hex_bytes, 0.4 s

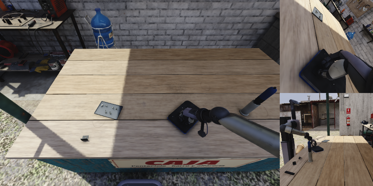R 237 593 302, 0 100 0, -64 0 76, 17, tips 13 24 105, 20 54 106, 5 54 105, -9 34 55. Base. Head 0 50. Camera 637, 0 77 64, 100 0 0

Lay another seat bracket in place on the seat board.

7F780D723800800800BF2800800800800800800800800800800800800800800800800800
